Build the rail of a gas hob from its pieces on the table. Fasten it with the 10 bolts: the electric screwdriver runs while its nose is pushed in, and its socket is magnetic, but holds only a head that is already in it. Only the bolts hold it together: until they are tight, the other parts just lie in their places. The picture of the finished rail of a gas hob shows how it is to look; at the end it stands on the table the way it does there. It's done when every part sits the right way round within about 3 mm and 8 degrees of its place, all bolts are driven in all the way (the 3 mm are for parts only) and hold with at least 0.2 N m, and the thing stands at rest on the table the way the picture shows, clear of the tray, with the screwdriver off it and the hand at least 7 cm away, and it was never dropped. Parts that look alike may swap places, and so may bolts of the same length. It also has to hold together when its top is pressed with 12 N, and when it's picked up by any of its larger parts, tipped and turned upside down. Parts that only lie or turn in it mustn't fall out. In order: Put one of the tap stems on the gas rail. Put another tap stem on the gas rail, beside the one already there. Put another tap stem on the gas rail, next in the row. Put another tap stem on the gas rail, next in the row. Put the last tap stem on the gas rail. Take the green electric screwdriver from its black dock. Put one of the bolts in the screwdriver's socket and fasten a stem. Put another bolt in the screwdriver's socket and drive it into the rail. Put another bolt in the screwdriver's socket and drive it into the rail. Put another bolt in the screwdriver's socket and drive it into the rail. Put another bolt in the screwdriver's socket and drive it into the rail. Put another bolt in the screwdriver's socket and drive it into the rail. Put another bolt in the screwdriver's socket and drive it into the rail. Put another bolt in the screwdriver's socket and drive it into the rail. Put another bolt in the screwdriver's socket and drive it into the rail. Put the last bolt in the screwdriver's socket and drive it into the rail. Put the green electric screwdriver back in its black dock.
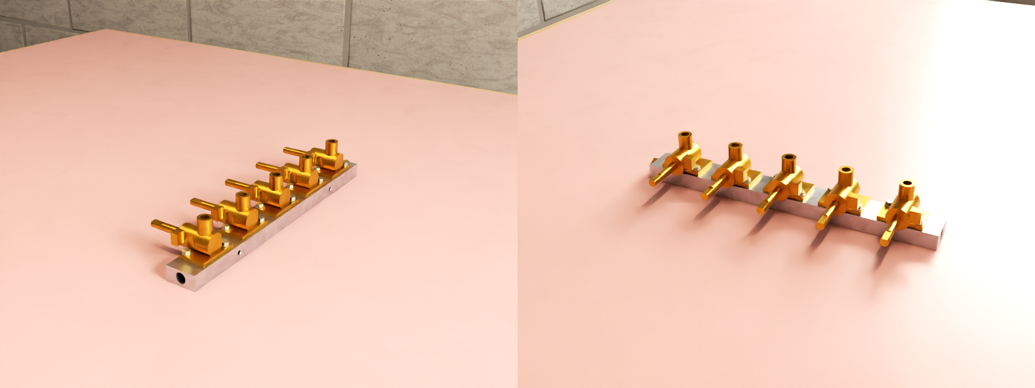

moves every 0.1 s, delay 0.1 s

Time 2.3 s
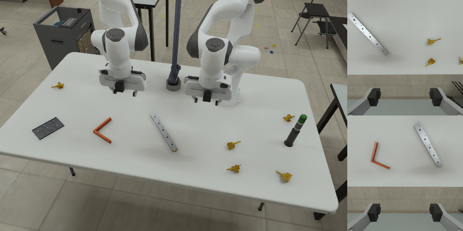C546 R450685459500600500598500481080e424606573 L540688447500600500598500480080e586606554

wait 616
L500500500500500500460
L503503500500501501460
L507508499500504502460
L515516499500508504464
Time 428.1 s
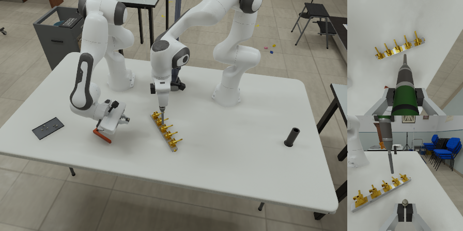C546 R448732460596520480480500402003e423621531 L489700466500600500506500400032e577607536

L455474494500518501500
R500500500500500499500 L454474495500518501500
L454474494500518500500
L455476494500518500500
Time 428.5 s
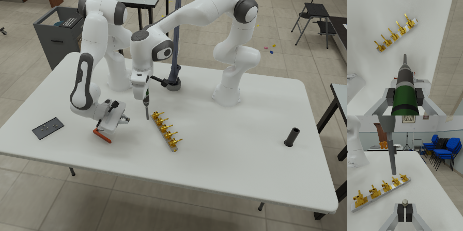C546 R448732460596520480480500402003e423621531 L470688464500600500479500402032e571611523

L457481494500517501500
L464490495500514501500
L474500497500510500500
L486507499
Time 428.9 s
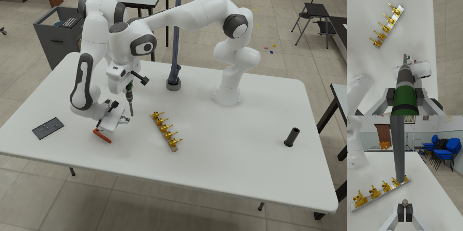C546 R448732460596520480480501402003e423622531 L452680461501600501455501411032e561619511

L495510500499502501500
hold
L500501500
hold
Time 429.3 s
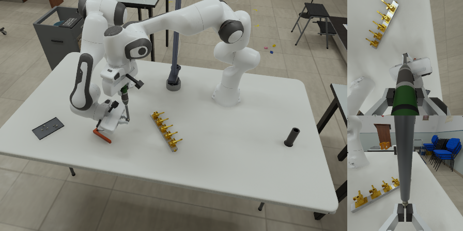C546 R448732460596519480480501402003e423622531 L449684461500600500451500413032e558622509

hold
R500499500
hold
hold
hold
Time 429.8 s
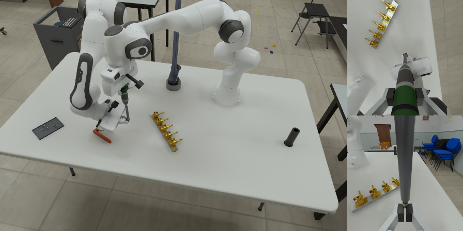C546 R448732460596520481480501402003e423621531 L449684461500600500451500413032e558622509

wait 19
L500500501
L499501501
L499502500
L500502500
L501502500
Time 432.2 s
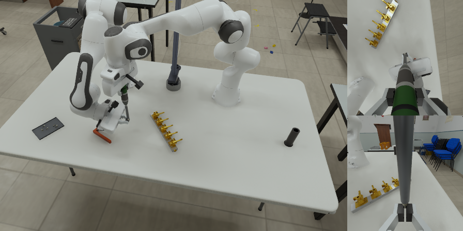C546 R448732460596520481480501402003e423621531 L448685461500600500451500413032e558622509

L500501500
L500501500
L500501500
L500501500
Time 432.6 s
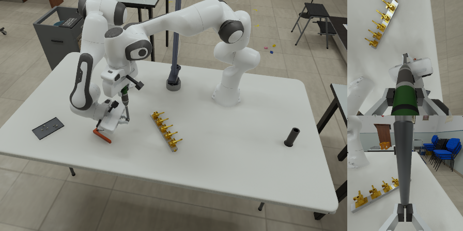C546 R448732460596520481480501402003e423621531 L449686461500600500451500413032e558622509

L500501500
L500501500
hold
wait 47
R500501500500500500515
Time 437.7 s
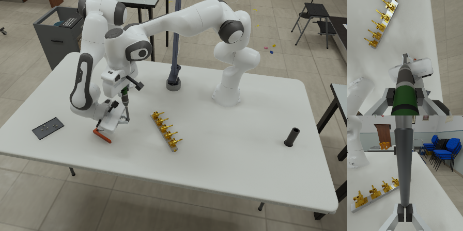C546 R448732460596520481480501402003e423621531 L449686461500600500451500413032e558622509

R500501500500500500509
hold
hold
hold
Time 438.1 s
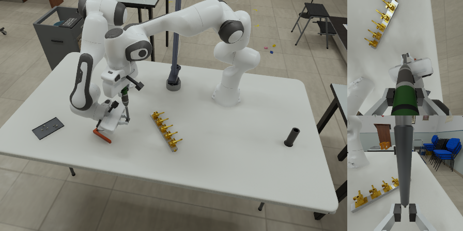C546 R448732460596520481480501402012e423622531 L449686461500600500451500413032e558622509

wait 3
R499500500
R494499501
R487499503500500501500
R475500505499500502500
R464502507497499504500 L501500500
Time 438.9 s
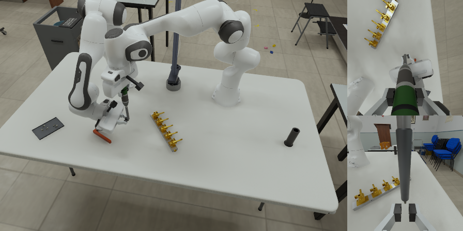C546 R445732461596520481480500402012e422621531 L449686461500600500451500413032e558622509

R453506508495498509500 L506501501
R449508508492497514503e492498502 L513503503
R447510508490495518500 L524507506
R448511508490494520500 L535512508
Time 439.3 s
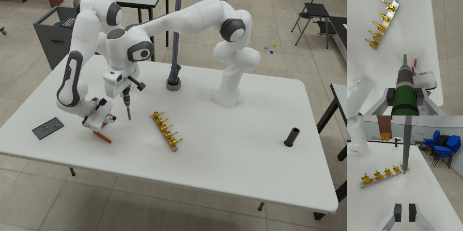C546 R427734464593530481483490402012e418621532 L451687462500600500451500413032e560620510

R447511508489493520495 L544515510
R447511508490491521500 L549517511
R446511508490491521500 L551518511
R446511508491490521500e499501499 L551519511
